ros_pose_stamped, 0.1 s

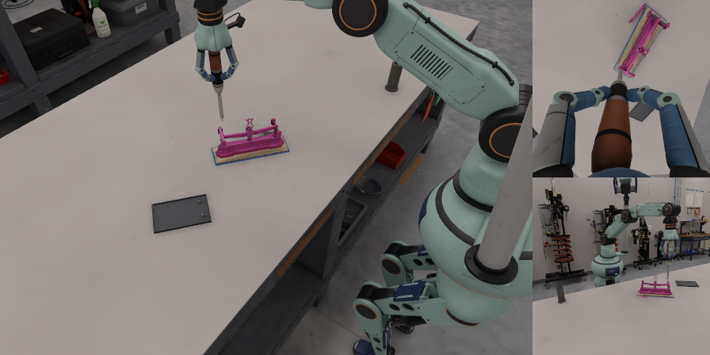R 640 129 262, 1 -2 -100, -78 63 -2, 22, tips 0 -25 144, 15 7 142, -15 7 142. Base. Camera -11 782 836, 41 -55 -73, -80 -60 -1
pose: {position: {x: 0.6398, y: 0.1294, z: 0.2624}, orientation: {x: -0.431, y: 0.903, z: -0.009, w: 0.001}}
gripper: {position: 0.0222}
thumb: {thumb_x: 0.0000, thumb_y: -0.0249, thumb_z: 0.1441}
index: {index_x: 0.0145, index_y: 0.0073, index_z: 0.1417}
middle: {middle_x: -0.0145, middle_y: 0.0071, middle_z: 0.1424}
base: {forward: 0.0000, left: 0.0000, turn_left: 0.000}

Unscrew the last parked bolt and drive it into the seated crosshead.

pose: {position: {x: 0.6437, y: 0.1360, z: 0.2614}, orientation: {x: -0.435, y: 0.900, z: -0.012, w: 0.007}}
gripper: {position: 0.0074}
thumb: {thumb_x: 0.0000, thumb_y: 0.0031, thumb_z: 0.1282}
index: {index_x: -0.0053, index_y: -0.0090, index_z: 0.1263}
middle: {middle_x: 0.0056, middle_y: -0.0112, middle_z: 0.1254}
base: {forward: 0.0000, left: 0.0002, turn_left: 0.000}
